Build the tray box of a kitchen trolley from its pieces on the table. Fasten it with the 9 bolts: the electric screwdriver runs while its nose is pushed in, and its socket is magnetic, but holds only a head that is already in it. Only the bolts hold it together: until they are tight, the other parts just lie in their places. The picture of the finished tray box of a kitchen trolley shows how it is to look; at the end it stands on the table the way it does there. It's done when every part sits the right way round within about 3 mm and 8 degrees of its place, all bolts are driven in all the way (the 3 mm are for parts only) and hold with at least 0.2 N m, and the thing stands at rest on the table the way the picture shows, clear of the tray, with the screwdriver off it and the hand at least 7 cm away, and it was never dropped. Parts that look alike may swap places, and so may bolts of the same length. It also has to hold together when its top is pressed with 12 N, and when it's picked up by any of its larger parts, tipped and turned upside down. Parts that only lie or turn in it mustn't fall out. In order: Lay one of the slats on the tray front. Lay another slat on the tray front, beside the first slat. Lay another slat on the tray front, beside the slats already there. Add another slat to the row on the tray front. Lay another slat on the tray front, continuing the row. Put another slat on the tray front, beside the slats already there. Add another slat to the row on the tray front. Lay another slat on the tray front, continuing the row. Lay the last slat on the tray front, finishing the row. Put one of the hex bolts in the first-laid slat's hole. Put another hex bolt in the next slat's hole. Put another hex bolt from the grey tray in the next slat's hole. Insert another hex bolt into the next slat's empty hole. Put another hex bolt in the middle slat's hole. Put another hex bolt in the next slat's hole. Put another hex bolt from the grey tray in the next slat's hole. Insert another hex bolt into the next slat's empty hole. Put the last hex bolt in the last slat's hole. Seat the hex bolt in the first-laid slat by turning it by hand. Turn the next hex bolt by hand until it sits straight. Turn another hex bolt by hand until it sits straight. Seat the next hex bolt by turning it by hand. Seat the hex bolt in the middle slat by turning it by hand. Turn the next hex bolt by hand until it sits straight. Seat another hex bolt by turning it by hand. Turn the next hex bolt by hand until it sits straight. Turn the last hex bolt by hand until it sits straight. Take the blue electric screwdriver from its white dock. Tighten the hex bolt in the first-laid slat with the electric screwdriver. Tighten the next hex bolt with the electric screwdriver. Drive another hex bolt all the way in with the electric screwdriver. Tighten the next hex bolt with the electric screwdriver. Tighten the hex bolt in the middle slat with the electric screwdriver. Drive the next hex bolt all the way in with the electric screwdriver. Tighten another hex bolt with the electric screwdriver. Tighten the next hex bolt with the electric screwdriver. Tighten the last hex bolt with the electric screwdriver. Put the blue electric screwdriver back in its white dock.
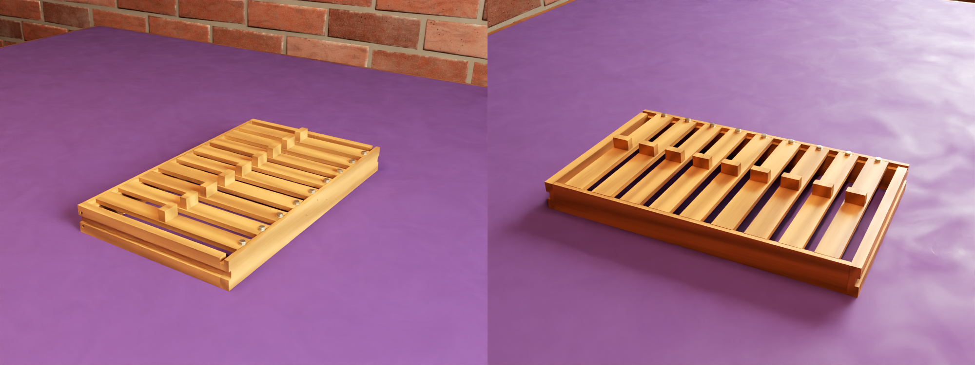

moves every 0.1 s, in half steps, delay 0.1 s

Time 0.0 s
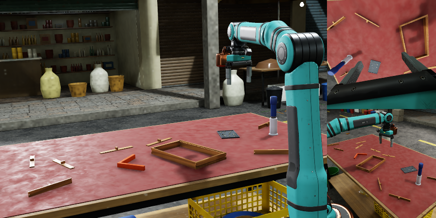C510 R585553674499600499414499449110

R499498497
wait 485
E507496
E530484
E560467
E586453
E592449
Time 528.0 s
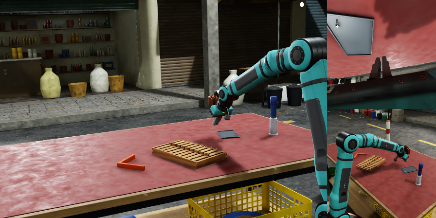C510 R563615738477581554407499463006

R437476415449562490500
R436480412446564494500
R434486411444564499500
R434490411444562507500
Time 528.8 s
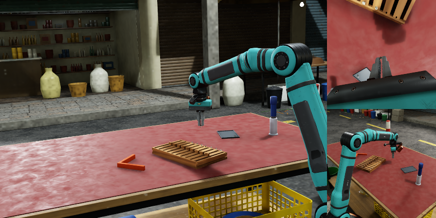C510 R543609711501600503405500532006

R433518413454560533500
R440528422459554533500
R451536434469546532500
R466540455479534525500
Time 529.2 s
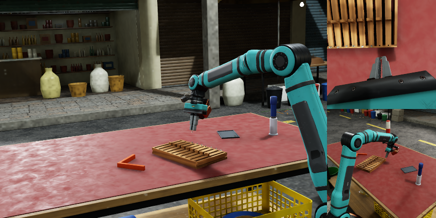C510 R529612694478595476427500568006

R481540474488520516500
R492530491
R498516496
hold
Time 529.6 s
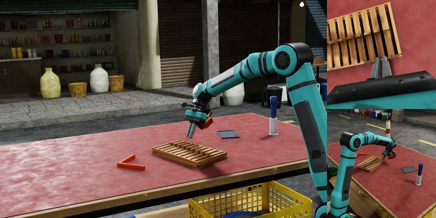C510 R525619688464589471438500578006

hold
hold
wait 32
R503502500
R503506500
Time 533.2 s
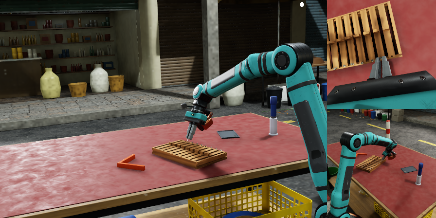C510 R525620688464589471438500579006

R503508500
R502506501
R503504500
R501504498
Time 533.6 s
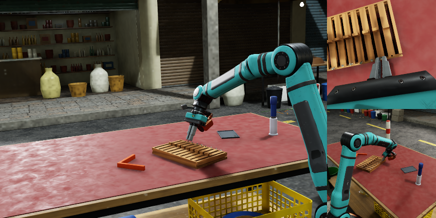C510 R525622688463589471438500579006

R501504498
hold
R500502500
R501500498
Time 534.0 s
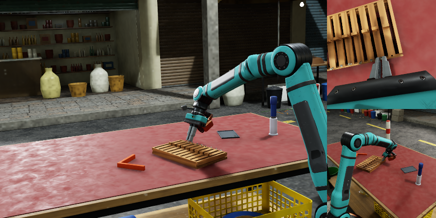C510 R525623688464589471438500579006

hold
hold
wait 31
R501496498500500500514
R501496498500500500506
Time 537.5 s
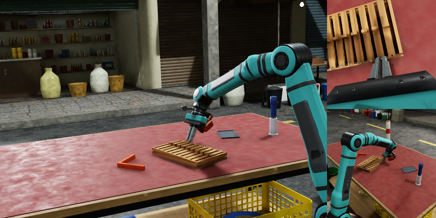C510 R525623688464589471438500579006

hold
hold
R503494500
R506482502
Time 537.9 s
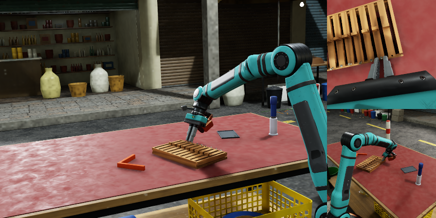C510 R525623688464589471438500579012

R518472509499496502500
R543472523498488503500
R568482539495480506503
R589494553494476508500
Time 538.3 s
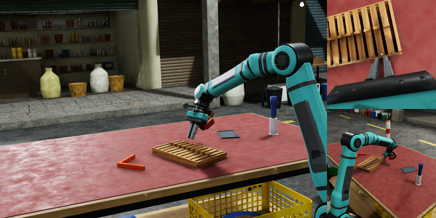C510 R528619690464588470436500577012

R598500558493472507495
R606504560492470506500
R607502561491470505500
R609504562490470506500
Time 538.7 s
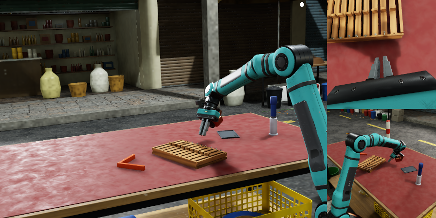C510 R544619700465585460424500565010

R608504563489470506500
R609506562489470505500
R607506562491470504500
R604508560490470503500
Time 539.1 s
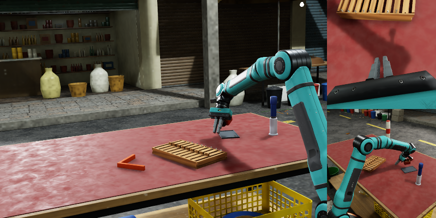C510 R564620712470581449414500550010

R600510556490470503500
R591512553490472502500
R573518541493478503500
R546524526496486501500
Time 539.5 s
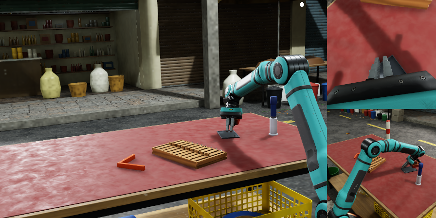C510 R582622722478577440406500534010

R522524510
hold
R501506498
hold
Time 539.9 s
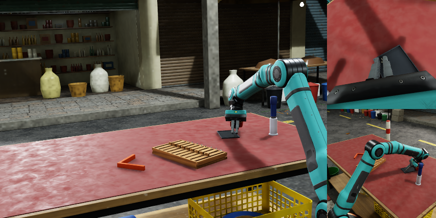C510 R588626726481575437404499528010

R499498498
hold
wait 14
R499500496
R499502496
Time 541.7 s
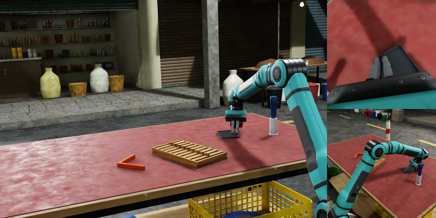C510 R588627726481575437404499528010

R499504496
R499506496
R499506498
R499506498
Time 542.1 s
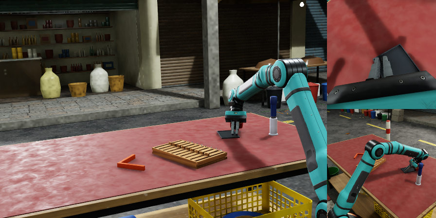C510 R588628726481576437404499528010

R499504498
R501504498
R499502498
R499498498
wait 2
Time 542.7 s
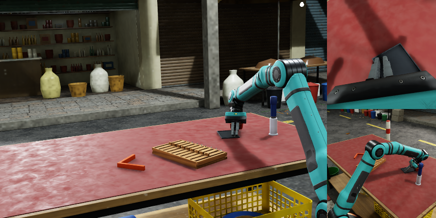C510 R588629726481575437404500528010

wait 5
R499498498500500500496
hold
hold
hold
R501498496500500500497
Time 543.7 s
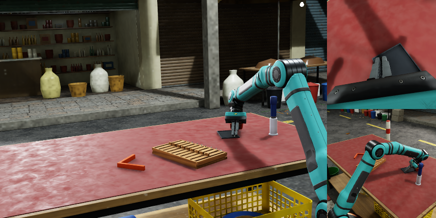C510 R588629726481575437404500528006

R501498496500500500504
hold
R499498498
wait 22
R499494498
R497484497502498499500
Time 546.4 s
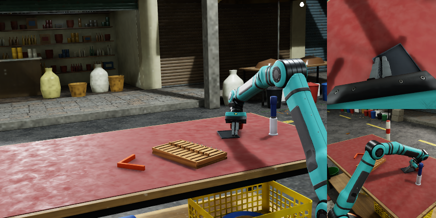C510 R588629726481575437404500528006

R494470495504494499500
R482462489512480497500
R466464483518464497500
R449474476528446497500
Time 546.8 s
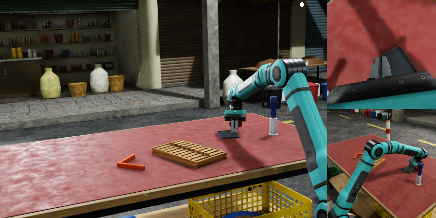C510 R587625725484577438403500524006

R438482471532436498500
R435486468536432501500
R432488467536430504500
R431488468535430510500
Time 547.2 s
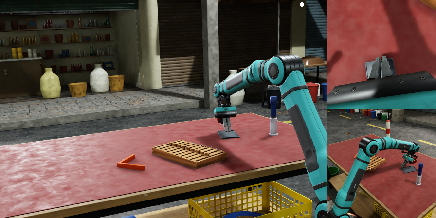C510 R577622721505587451401500488006

R432490468534430514500
R433488468532430518500
R433488468530430521500
R433488467529430525500
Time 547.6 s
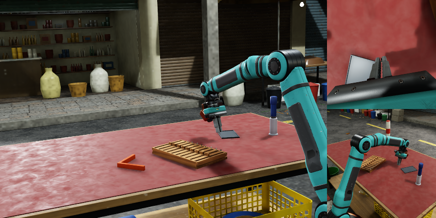C510 R565620715515596476415499447006

R434490467526432528500
R435490469523432531500
R434490469518432532500
R435490468514430534500
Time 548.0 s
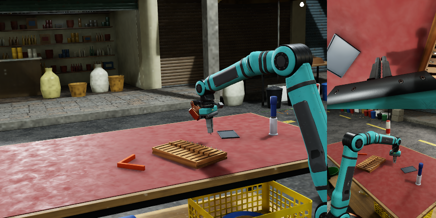C510 R555619710507600495442500419006

R435490468511430535500
R435490468507430538500
R435490468503432538500
R435490468499432538500
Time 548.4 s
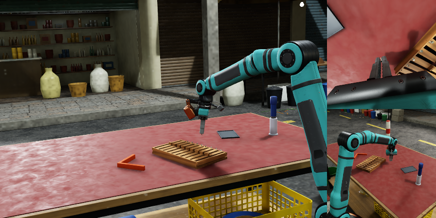C510 R541618704484599502487500401006

R435490467493432538500
R437492468489430535500
R437494469485432534500
R442500471484438531500
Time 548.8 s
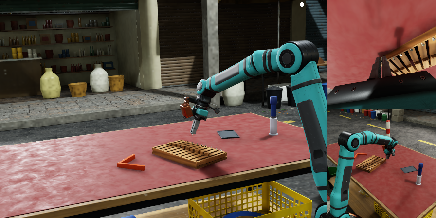C510 R529616698464593489530500405006

R452506475484448526500
R469516482488466516500
R485522490492482509500
R495518496
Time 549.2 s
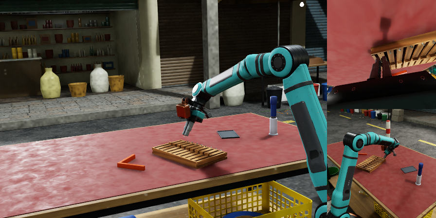C510 R520617694457585469560501420006

R500508500
hold
hold
R501498498
hold
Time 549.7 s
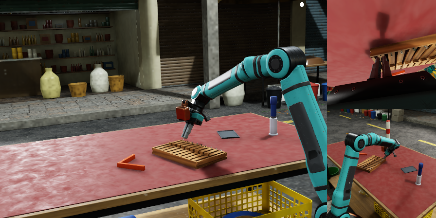C510 R519620694457583466562500421006

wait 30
R503500500
R504504501
R504506501
R503506500
R500504500
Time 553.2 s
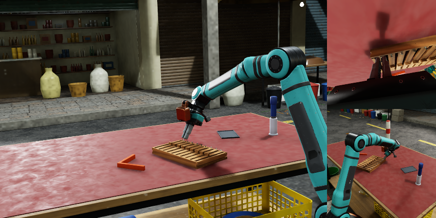C510 R520621694457583466562500421006

R498504499
hold
R501502498
hold
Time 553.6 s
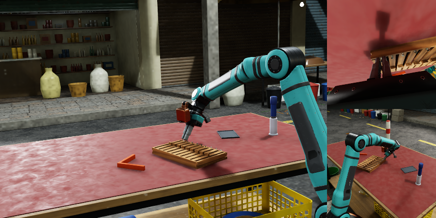C510 R519622694457583466562500421006

hold
R501498498
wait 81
R501498498500500500515
R501498498500500500506
hold
hold
hold
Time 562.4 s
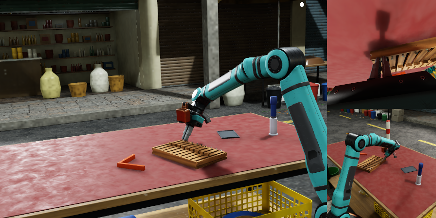C510 R520623694457583466562500421006

hold
hold
hold
R501490498
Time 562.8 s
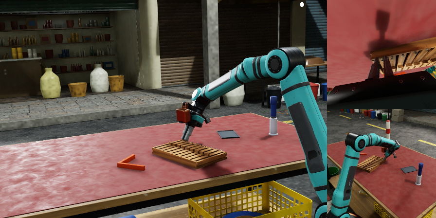C510 R520623694457583466562500421012

R502476497501498498500
R511468486505490497500
R525468469508476493500
R540476448512460489506
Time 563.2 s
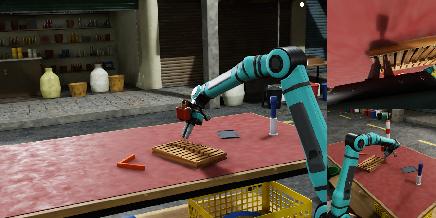C510 R521619693459585466565500424012

R552484429516444485500
R561490417523434483500
R567492411526430484500
R571494411527428487500
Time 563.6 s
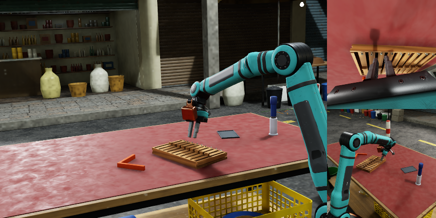C510 R530617680478591465586501450018

R571496410528428488500
R571494411529428491500
R570494410530428495500
R569494412530428500500
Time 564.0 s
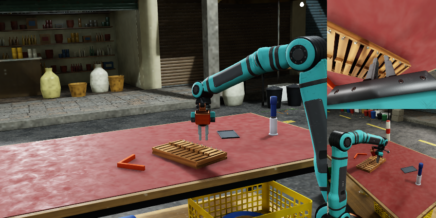C510 R542616664497597477600501492018

R566496414530430503500
R561498423526436504500
R555504431522446504500
R539512449515462505500
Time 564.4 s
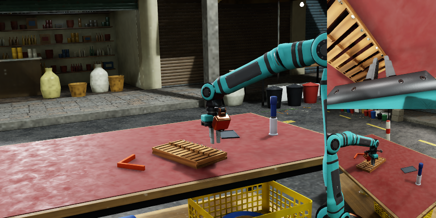C510 R554616650501600495594501534018

R523522469509478504500
R510522487
hold
hold
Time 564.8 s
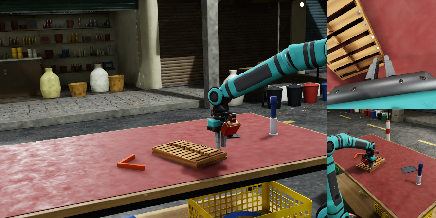C510 R558620644499600500589500546018

R501498498500500500500
hold
R501498498
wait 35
R501498498504516502495
R500496500515548506500
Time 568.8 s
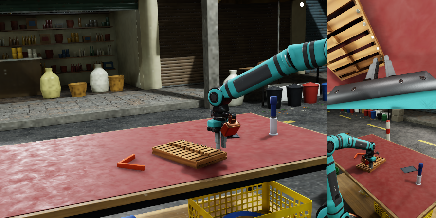C510 R558620644500600500589500546018

R500496500523578507500
R501498498530592505500
R500504498526582502500
R500510498518552502500
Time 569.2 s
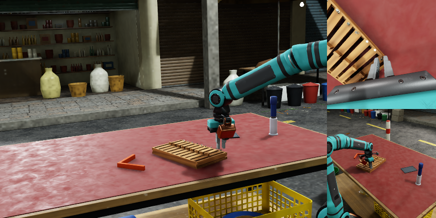C510 R558620644499599512600499509013

R500512498
R502510498
hold
R502500500500500500500
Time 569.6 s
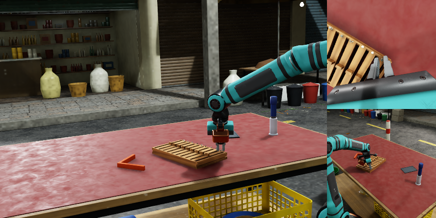C510 R557622644503598520599500486013

R500498500500500500494
hold
hold
hold
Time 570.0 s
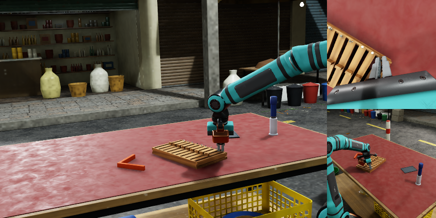C510 R557623644503598520599500486006

R502500500496490501497
R502500500490466499500
R502498500484442500500
R502498500482426497507
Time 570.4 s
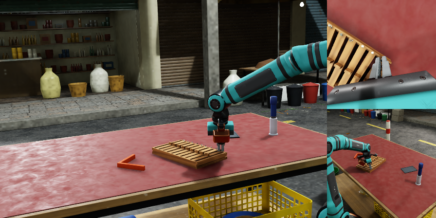C510 R557623644502598517600499493006

R502498502480422495500
R500498500481422493500
R499498502483432493500
R500498500489458495500
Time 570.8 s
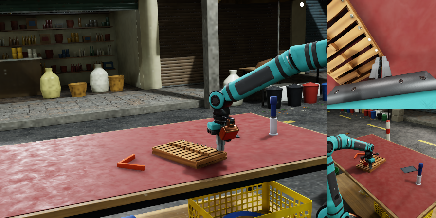C510 R557623645498600505592500539006

hold
hold
hold
hold
